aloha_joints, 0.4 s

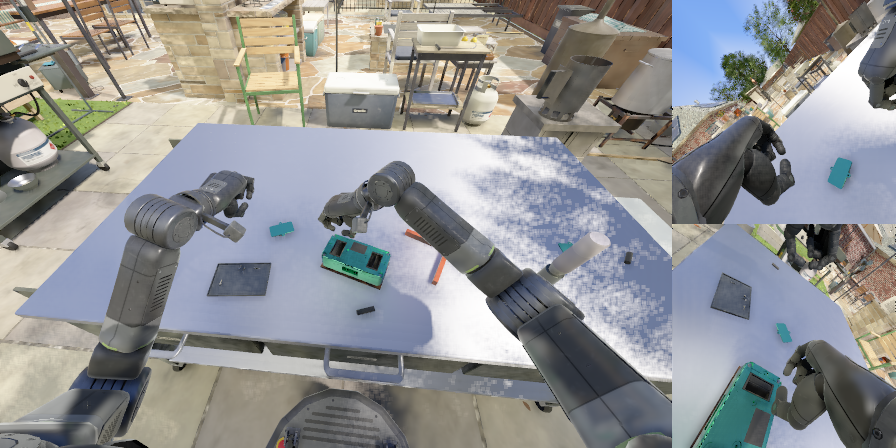R joints 58 13 -54 86 58 -72 -14, 511 45 98, 3 -1 -100, 37 93 1, 8, tips 18 31 106, 18 64 108, 7 44 72, -10 40 63, -21 40 57. L joints 18 29 -1 127 26 -72 6, 510 263 187, 47 0 -88, -86 21 -46, 0, tips 18 -36 107, 18 -58 108, 6 -43 74, -10 -40 66, -21 -39 59. Torso joints 266. Base. Head 6 45. Camera 104 10 593, 66 7 -75, 10 -99 -1
[0.317, 0.509, -0.011, 2.213, 0.452, -1.248, 0.107, 0.00, 0.018, -0.036, 0.107, 0.018, -0.058, 0.108, 0.006, -0.043, 0.074, -0.010, -0.040, 0.066, -0.021, -0.039, 0.059, 1.010, 0.234, -0.939, 1.502, 1.012, -1.265, -0.248, 0.08, 0.018, 0.031, 0.106, 0.018, 0.064, 0.108, 0.007, 0.044, 0.072, -0.010, 0.040, 0.063, -0.021, 0.040, 0.057, 0.266, 0.000, 0.000, 0.000, 0.100, 0.782]

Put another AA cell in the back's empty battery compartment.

[0.316, 0.506, -0.014, 2.216, 0.447, -1.250, 0.109, 0.10, 0.018, -0.028, 0.107, 0.017, -0.066, 0.108, 0.006, -0.043, 0.074, -0.010, -0.040, 0.067, -0.021, -0.039, 0.060, 1.006, 0.247, -0.935, 1.522, 1.006, -1.266, -0.238, 0.08, 0.018, 0.031, 0.106, 0.019, 0.063, 0.108, 0.007, 0.044, 0.074, -0.010, 0.040, 0.066, -0.021, 0.040, 0.060, 0.266, 0.000, 0.000, 0.000, 0.100, 0.782]
